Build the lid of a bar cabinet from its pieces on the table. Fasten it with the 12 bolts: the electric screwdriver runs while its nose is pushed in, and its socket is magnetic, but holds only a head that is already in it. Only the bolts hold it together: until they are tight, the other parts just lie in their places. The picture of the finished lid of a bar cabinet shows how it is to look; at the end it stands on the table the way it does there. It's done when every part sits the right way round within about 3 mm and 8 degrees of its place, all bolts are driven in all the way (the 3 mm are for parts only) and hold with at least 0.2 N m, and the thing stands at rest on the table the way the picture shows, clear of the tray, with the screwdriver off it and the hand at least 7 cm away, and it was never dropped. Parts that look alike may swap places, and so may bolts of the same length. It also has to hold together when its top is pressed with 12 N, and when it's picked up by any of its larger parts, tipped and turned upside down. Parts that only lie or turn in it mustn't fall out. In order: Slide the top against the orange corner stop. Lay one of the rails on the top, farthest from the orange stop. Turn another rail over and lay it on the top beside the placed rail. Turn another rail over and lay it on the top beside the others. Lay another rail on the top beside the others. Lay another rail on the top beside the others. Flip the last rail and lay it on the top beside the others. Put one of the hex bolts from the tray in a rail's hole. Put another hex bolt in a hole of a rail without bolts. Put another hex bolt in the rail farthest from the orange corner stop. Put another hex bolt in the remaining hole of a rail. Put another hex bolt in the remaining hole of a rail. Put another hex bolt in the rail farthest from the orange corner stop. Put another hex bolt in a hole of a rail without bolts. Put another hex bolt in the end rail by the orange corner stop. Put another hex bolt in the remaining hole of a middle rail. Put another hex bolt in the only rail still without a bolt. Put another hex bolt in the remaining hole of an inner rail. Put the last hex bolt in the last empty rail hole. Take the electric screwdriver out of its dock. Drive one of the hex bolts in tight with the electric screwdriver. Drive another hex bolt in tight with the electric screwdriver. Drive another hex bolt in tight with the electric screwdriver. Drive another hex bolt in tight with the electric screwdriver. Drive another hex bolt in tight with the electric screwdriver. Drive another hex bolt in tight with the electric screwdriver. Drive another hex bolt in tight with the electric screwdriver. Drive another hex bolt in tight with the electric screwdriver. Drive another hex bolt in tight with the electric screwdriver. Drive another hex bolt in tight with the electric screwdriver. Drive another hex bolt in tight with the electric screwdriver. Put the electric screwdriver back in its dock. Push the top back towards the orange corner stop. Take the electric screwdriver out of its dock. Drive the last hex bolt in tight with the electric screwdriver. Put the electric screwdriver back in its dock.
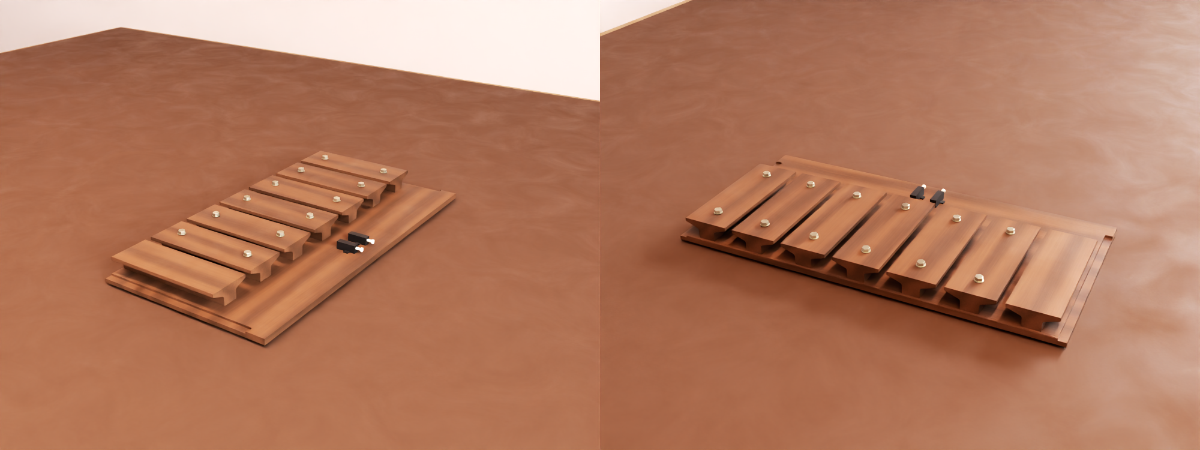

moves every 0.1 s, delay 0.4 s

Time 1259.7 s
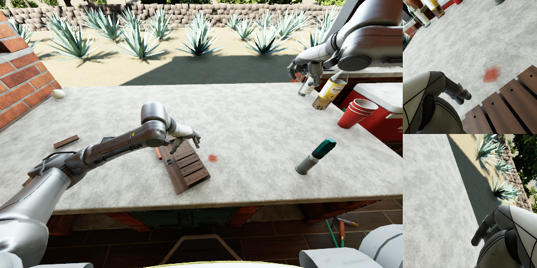C546 R594556376538591519455500589030t514519622i516583624m507547580r489544571e638506272 L480621345490599497413490452104t509510633i526389635m507387635r489457571e387596302

L474493502501485501500
L470493503501483500500
L469492503501482500500
L469492503501482501500
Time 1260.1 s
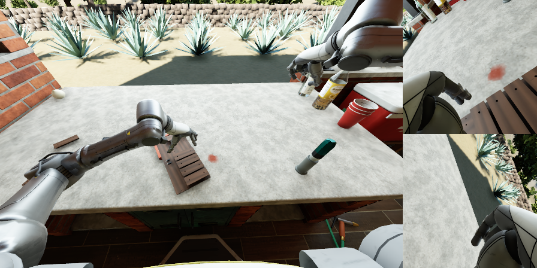C546 R594556376538591519455500589030t514519622i516583624m507547580r489544571e638505272 L476618345491599497418490444104t509510633i526389635m507387635r489457571e385596301

L470492503501481501500
L470493503501481501500
L469493503501482501500
L469493503501482501500
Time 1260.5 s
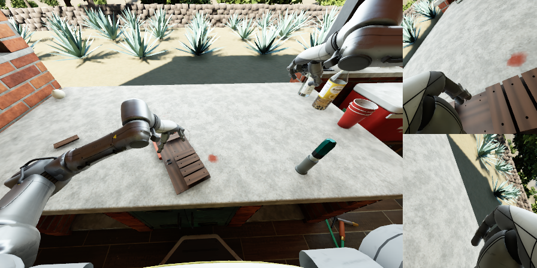C546 R594556376538591520455500589030t514519622i516583624m507547580r489544571e638505272 L464615347491600496435491425104t509510633i526389635m507387635r489457571e378595295

L468494503501482501500
L468494504501482501500
L469495504501482501500
L470495504501482502500
